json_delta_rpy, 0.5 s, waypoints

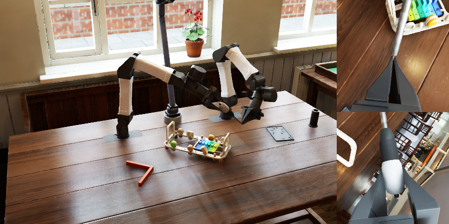R 347 122 219, 73 58 -36, -19 68 71, 34. L 327 244 110, 41 -57 -71, -90 -36 -23, 2. Camera 1708 -642 952, -84 30 -44, 34 94 -1

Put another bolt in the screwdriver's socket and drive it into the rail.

{"right": {"position": {"x": -0.1, "y": -0.6, "z": 2.1}, "rotation": {"roll": -0.7, "pitch": 6.4, "yaw": -6.4}, "grip": 0.32}, "left": {"position": {"x": -1.5, "y": -0.6, "z": 2.4}, "rotation": {"roll": 0.5, "pitch": -6.2, "yaw": 6.7}, "grip": 0.00}}
